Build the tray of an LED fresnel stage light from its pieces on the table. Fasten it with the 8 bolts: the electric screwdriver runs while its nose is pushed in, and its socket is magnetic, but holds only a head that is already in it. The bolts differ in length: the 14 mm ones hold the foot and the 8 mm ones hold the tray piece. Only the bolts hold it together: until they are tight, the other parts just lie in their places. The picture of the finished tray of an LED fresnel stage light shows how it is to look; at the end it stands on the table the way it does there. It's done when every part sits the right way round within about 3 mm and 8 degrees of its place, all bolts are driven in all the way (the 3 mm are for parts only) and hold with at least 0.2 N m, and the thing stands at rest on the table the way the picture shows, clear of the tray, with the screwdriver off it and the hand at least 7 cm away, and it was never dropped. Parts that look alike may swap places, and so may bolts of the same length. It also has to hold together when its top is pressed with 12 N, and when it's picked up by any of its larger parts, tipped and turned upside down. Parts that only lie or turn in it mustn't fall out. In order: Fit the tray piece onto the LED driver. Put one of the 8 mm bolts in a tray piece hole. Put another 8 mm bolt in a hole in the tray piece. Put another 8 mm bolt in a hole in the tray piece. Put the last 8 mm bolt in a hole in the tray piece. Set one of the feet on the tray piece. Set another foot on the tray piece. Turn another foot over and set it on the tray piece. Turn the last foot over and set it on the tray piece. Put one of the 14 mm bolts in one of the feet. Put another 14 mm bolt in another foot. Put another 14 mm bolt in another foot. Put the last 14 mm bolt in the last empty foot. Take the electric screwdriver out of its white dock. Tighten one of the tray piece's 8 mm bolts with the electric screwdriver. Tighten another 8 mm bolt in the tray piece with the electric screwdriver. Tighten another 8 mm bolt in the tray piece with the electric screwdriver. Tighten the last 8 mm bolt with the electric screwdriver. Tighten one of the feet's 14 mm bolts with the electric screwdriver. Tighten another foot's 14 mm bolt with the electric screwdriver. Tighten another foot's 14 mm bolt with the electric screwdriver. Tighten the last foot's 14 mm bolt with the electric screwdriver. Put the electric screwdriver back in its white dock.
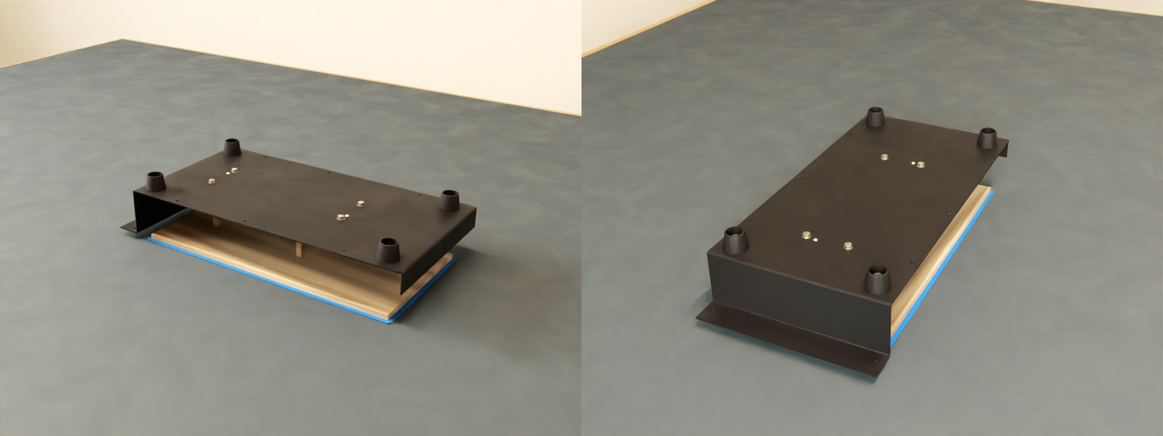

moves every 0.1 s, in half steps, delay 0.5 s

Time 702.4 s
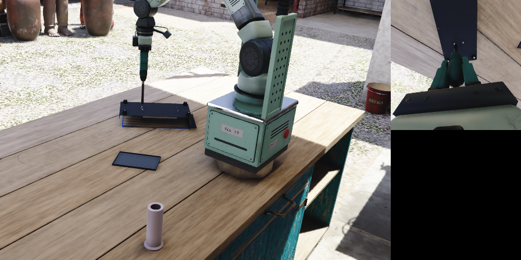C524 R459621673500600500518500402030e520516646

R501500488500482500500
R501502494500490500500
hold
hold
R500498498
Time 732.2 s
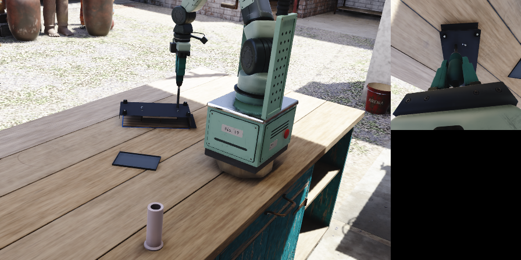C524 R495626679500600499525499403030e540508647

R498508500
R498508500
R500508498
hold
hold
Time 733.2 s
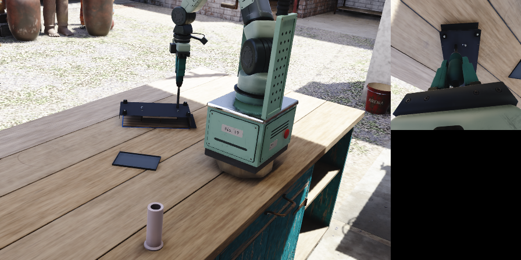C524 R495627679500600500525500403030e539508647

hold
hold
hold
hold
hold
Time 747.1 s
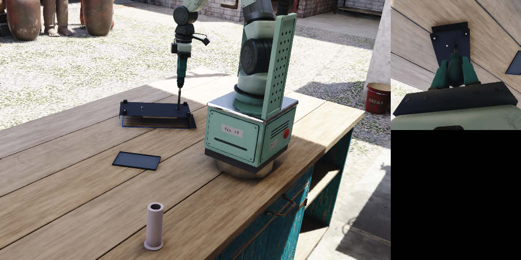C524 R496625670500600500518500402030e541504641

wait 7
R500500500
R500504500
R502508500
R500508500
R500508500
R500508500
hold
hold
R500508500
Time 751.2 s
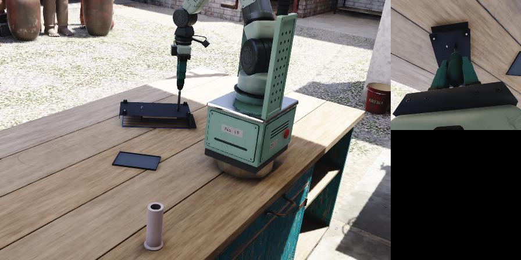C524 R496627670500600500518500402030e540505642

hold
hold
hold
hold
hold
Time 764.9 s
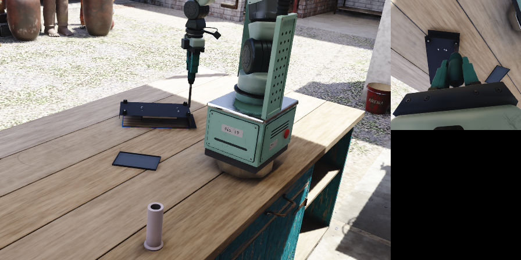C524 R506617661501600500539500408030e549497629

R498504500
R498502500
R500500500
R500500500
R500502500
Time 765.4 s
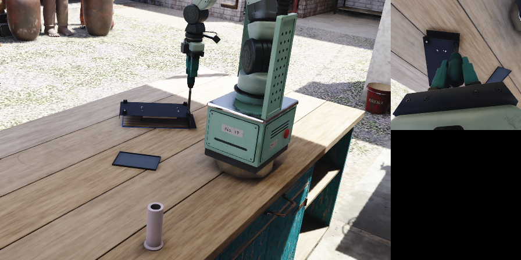C524 R506621661501600500539500408030e547498632

hold
hold
hold
hold
hold
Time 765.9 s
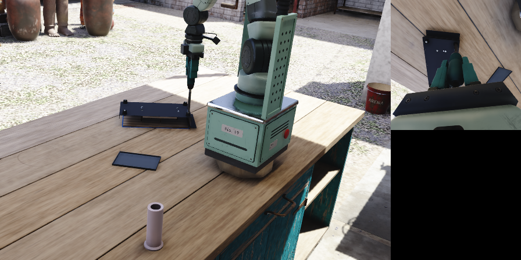C524 R506622661501600500539500408030e547499633

hold
hold
hold
hold
hold
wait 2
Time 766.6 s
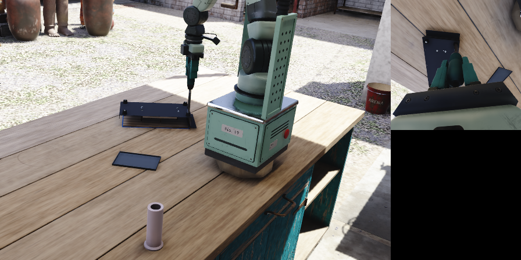C524 R506623661501600500539500408030e547499633

R500500502
hold
R498500500
hold
R498498502
hold
R498500502
hold
R502500500
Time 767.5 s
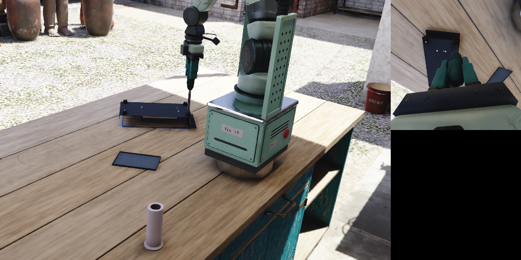C524 R506623661501600500539500408030e547499634

hold
hold
R500500500500500500500
hold
hold
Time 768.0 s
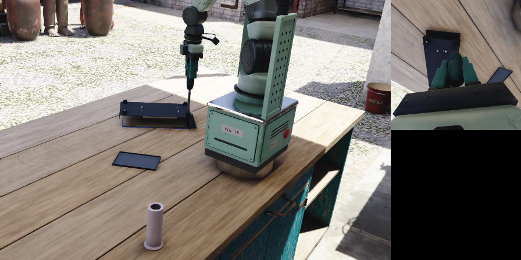C524 R506623661501600500539500408030e546499634

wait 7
R500502498
R500504498
R500508498
R500510500
hold
R500506500
hold
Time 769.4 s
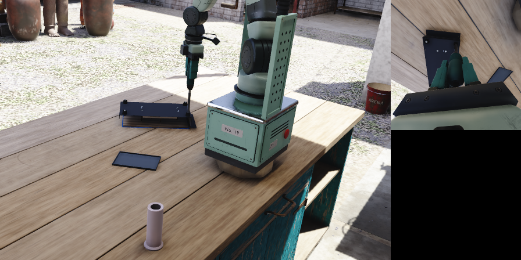C524 R506623661500600500539500408030e547499634

R500508500
hold
hold
hold
hold
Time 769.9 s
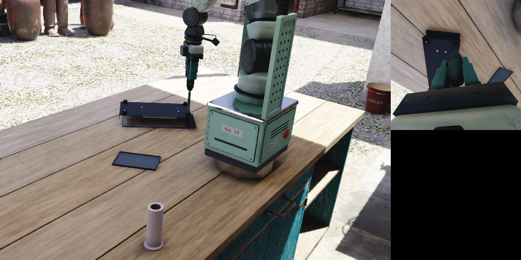C524 R506624661501600500539500408030e546500634

R500508500
hold
hold
hold
hold
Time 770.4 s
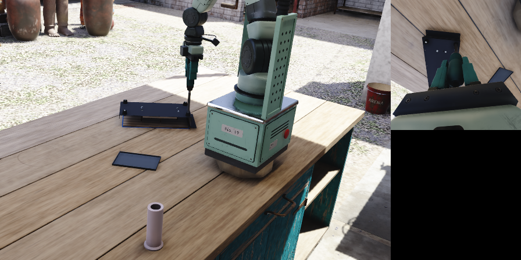C524 R506624661501600500539500408030e546500634

hold
R502508500
hold
hold
hold
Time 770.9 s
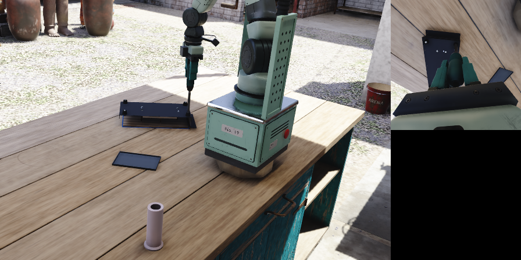C524 R506624661501600500539500408030e546500635

hold
hold
R500506498
hold
R500506500
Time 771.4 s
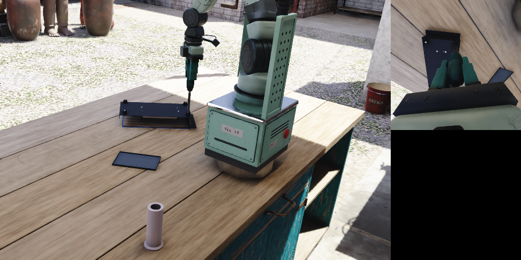C524 R506624661501600500539500408030e546500635

hold
hold
hold
R500508500
hold
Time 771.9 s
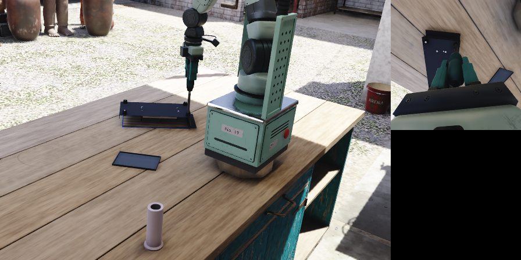C524 R506625661501600500539500408030e546500635

hold
hold
hold
hold
R500508500
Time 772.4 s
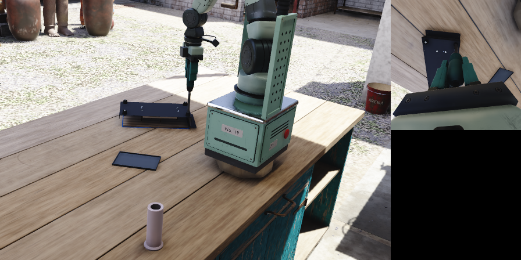C524 R506625661501600500539500408030e545500635

hold
hold
hold
hold
hold
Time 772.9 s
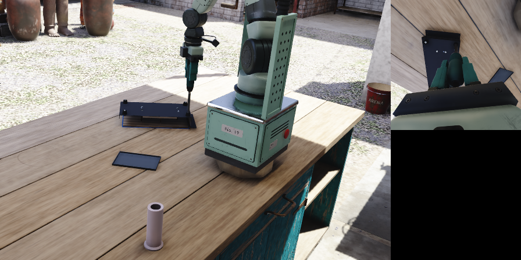C524 R506625661501600500539500408030e545500635

hold
hold
hold
hold
hold
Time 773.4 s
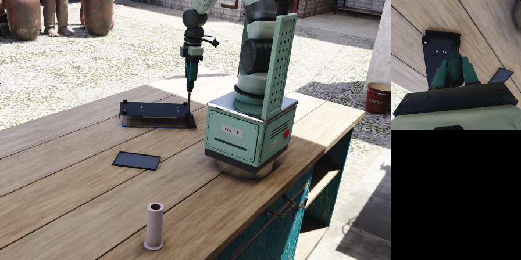C524 R506625661501600500539500408030e545500635

hold
hold
hold
hold
hold
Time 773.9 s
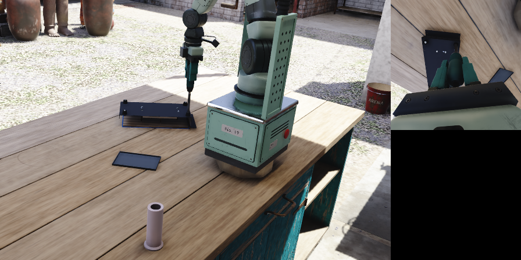C524 R506625661501600500539500408030e545500635

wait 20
R500502500
R500498500
R500492500
R500484500
R499474506
R498468520
R496470539500502500500
R493478557
R491484571500504500500
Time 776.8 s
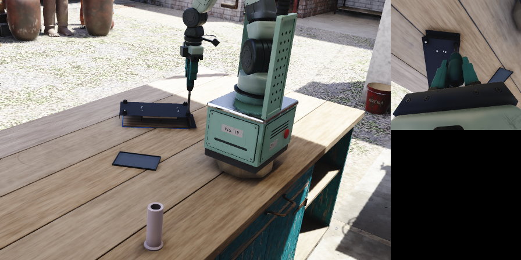C524 R506624661501600500539500408030e546500635

R492492583500504500500
R494498581500504500500
R495498569
R497498549502502500500
R499502532
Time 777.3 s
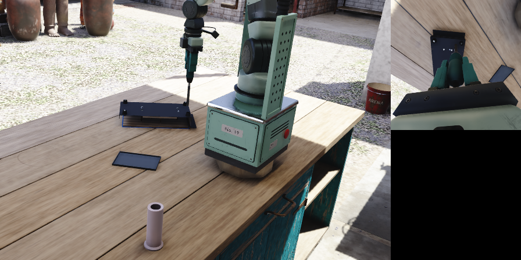C524 R505617669500600500538500408030e548499635

R500502516
hold
hold
hold
hold
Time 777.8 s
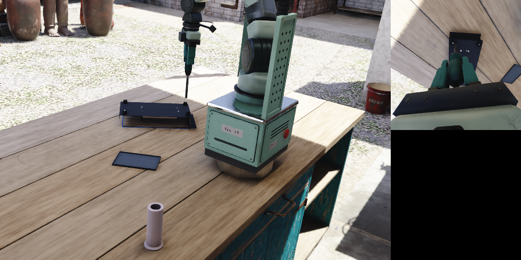C524 R503616687501600499535499406030e548505645

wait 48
R500500500
R500504500
R500508500
R498514500
R498518500
R500516500
R500512500
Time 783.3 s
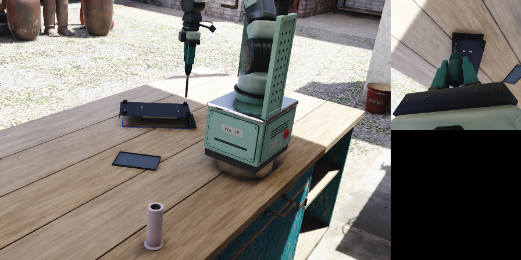C524 R503617690501600500535500406030e548506646

R498508500
R500506498
hold
R500502500
hold
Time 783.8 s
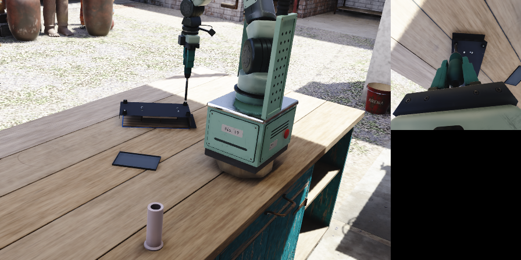C524 R503621690501600500535500406030e546508649

R500500500
hold
hold
hold
hold
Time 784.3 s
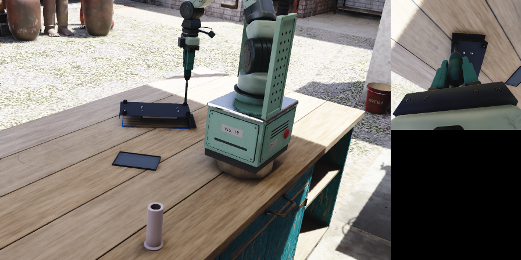C524 R502623690501600500535500406030e546508649

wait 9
R500500500
hold
R498502502
hold
R498502502
hold
hold
hold
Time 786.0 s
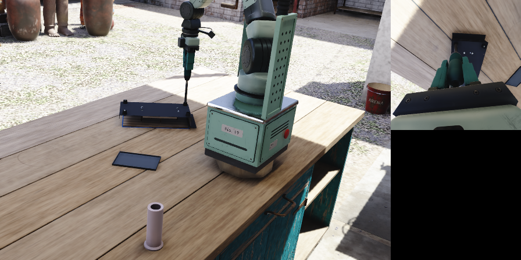C524 R502623690501600500535500406030e546508649

hold
R502502500
hold
hold
hold
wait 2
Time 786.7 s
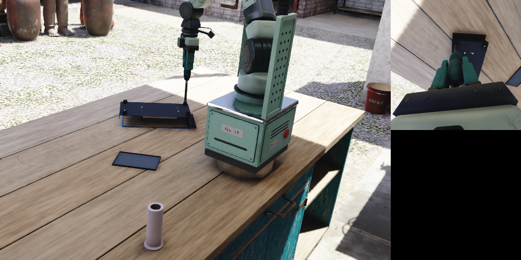C524 R502623690501600500535500406030e546509650

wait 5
R500504500
R500508500
R500510500
hold
R500508500
hold
hold
hold
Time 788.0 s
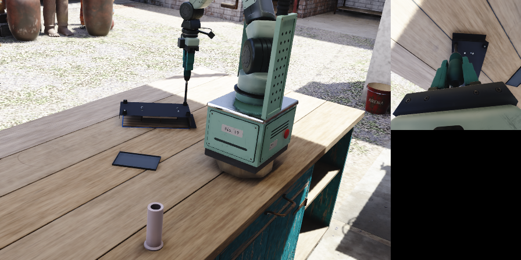C524 R502624690501600500535500406030e546509650

hold
hold
hold
hold
R502508500
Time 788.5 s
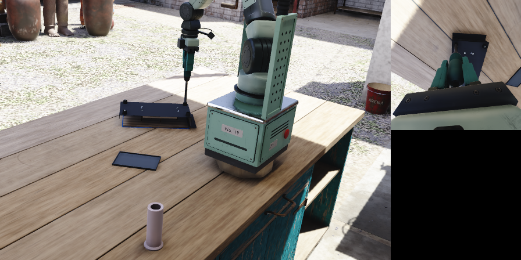C524 R502624691501600500535500406030e545509650

hold
hold
hold
hold
R500506498
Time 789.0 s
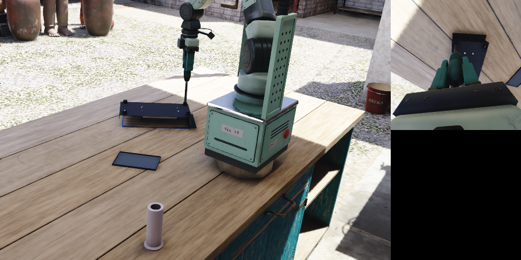C524 R502624690501600500535500406030e545509650

R500508498
hold
hold
R500508500
hold
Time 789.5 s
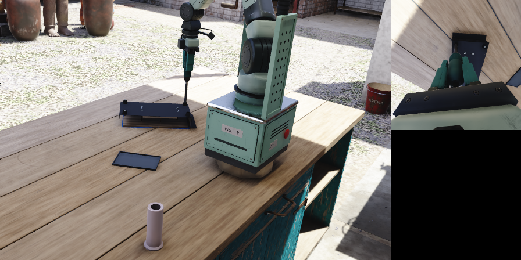C524 R502624690500600500535500406030e546509650

hold
hold
R500508500
hold
hold
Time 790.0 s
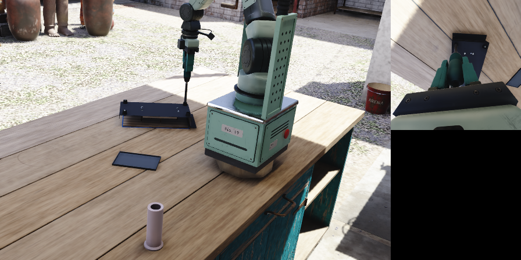C524 R502625690501600500535500406030e545509650

hold
hold
R500508500
hold
R500508500
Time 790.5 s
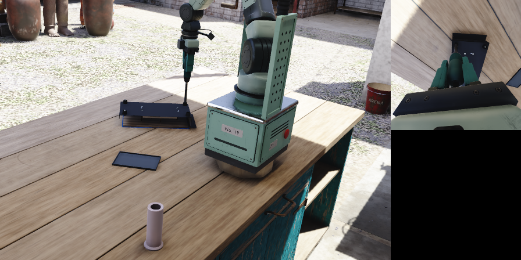C524 R502625690501600500535500406030e545509651

hold
hold
R502508500
hold
R500508498
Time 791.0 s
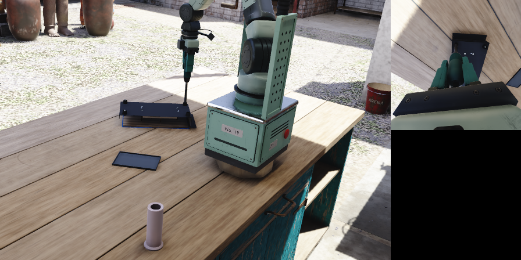C524 R502625690501600500535500406030e545510651

hold
hold
hold
hold
hold
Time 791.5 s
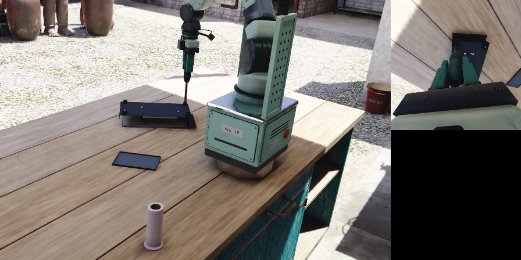C524 R502625690501600500535500406030e545510651

hold
hold
hold
hold
hold
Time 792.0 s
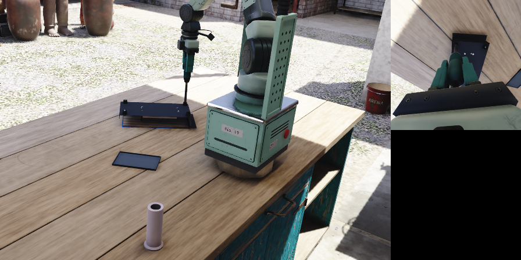C524 R502625690501600500536500407030e545510651

hold
hold
hold
hold
hold
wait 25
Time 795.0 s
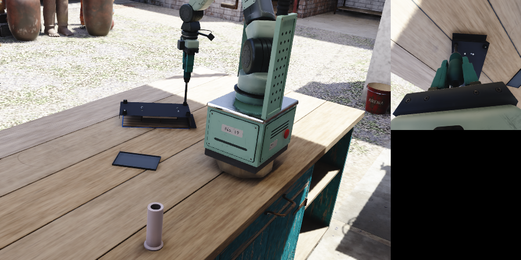C524 R502625690501600500535500406030e545510651

hold
hold
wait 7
R500506500
R500500500
R500494500
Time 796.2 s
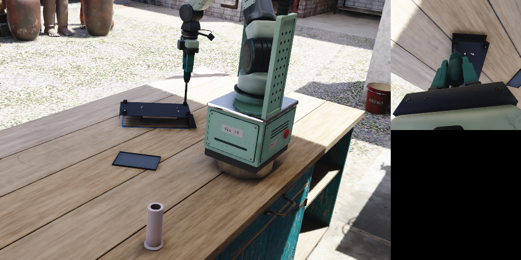C524 R502625690501600500535500406030e545510651

R500486500
R496478498500502500500e510494495
R484468498
R466468497498504500500
R445474495498508500500
R427482493500510500500
R413490490502510500500
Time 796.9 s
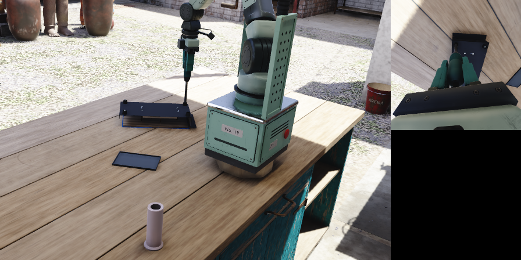C524 R502624690501600500535500406030e545509650

R398494488500512502500
R398496488500514502500
R400496487500514500500
R398494486500512500500
R400494487500512502500
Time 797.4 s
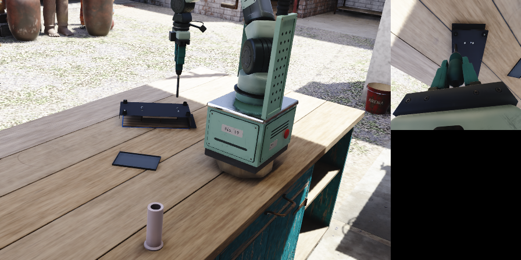C524 R493617689501600499531499405030e542509649

R405496489502512502500
R413500490502512500500
R429502493500510500500
R447504495
R470504499500502502500
